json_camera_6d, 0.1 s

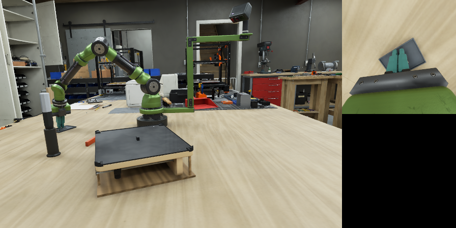R -608 62 1168, -18 89 41, 72 -17 68, 6. Camera 301, -3 -98 -20
{"arm": {"position": [-0.608, 0.062, 1.168], "rotation": [-0.673, -0.420, 0.609, 0.717, -0.166, 0.677], "gripper": 0.006}}

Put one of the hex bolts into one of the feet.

{"arm": {"position": [-0.605, 0.045, 1.159], "rotation": [-0.673, -0.420, 0.609, 0.716, -0.166, 0.678], "gripper": 0.000}}
